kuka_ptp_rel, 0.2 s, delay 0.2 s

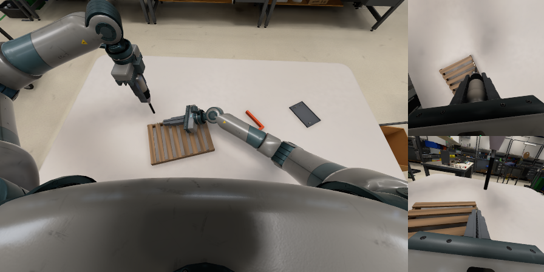R joints 29 14 -61 90 -98 37 -55, 487 203 52, 3 93 -35, 100 -3 0, 2. L joints 71 50 -69 123 -97 102 -21, 504 248 242, 1 0 -100, 100 -3 1, 36. Torso joints 767. Base. Camera 116 4 709, 42 1 -91, 2 -100 0

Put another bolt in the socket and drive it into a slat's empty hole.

R: PTP_REL {A1 0.66, A2 -3.21, A3 5.31, A4 -7.82, A5 9.24, A6 4.69, A7 -11.13}
R: GRIP(4.4)
L: PTP_REL {A1 0.59, A2 -2.99, A3 -0.66, A4 -5.57, A5 -1.14, A6 -0.40, A7 -2.64}
L: GRIP(0.4)
